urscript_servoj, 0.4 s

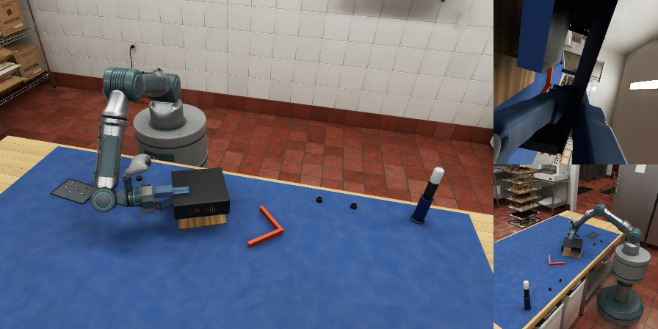R joints -6 59 83 75 101 -54, 554 295 118, -42 91 -2, -1 2 100, 1. Torso joints 56. Base. Camera 1375 664 884, -79 -16 -59, -23 97 3
servoj([-0.1093, 1.0326, 1.4434, 1.3061, 1.7599, -0.9399])
rq_move(253)
set_torso([0.056])
set_base([0.000, 0.000, 0.0000])

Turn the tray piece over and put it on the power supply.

servoj([-0.1099, 1.0712, 1.4299, 1.3105, 1.7654, -0.9525])
rq_move(254)
set_base([0.000, 0.000, 0.0001])
